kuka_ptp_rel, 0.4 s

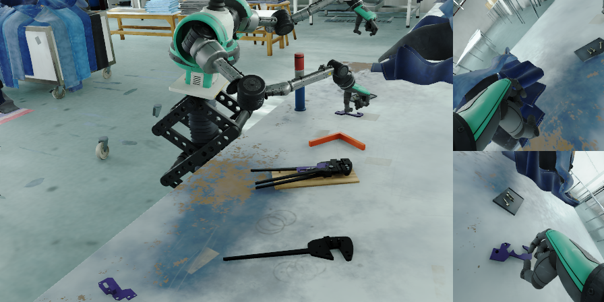R joints 65 32 -55 83 63 -61 -9, 616 -83 20, -1 0 -100, 69 73 -1, 7, tips 18 31 107, 18 63 108, 7 44 74, -10 40 66, -21 39 60. L joints 72 50 -23 62 69 -85 -33, 636 449 182, -1 2 -100, -89 46 2, 27, tips 16 -18 107, 16 -76 107, 6 -44 74, -10 -40 66, -21 -39 60. Torso joints 180. Base. Camera 676 -1855 720, -28 86 -43, 96 27 -9

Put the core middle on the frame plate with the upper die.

R: PTP_REL {A1 -0.63, A2 0.17, A3 -0.22, A4 0.83, A5 -0.60, A6 0.35, A7 0.70}
R: GRIP(6.9)
L: GRIP(26.5)
